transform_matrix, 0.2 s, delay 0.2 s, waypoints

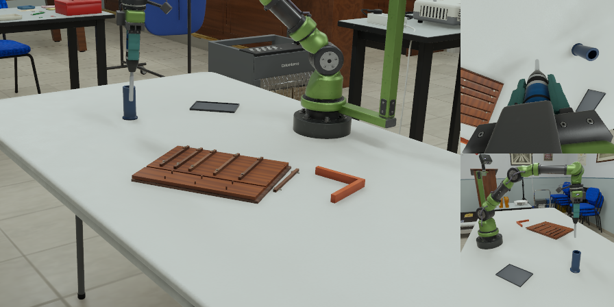R 482 -259 233, 5 -5 -100, -36 -93 3, 37. Camera 1341 1396 598, -55 -76 -33, -81 58 2
matrix: 0.933 -0.357 0.045 0.482 -0.355 -0.933 -0.055 -0.259 0.062 0.035 -0.997 0.233; gripper: 0.037

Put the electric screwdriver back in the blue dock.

matrix: 0.933 -0.356 0.044 0.437 -0.354 -0.934 -0.058 -0.347 0.062 0.039 -0.997 0.246; gripper: 0.000
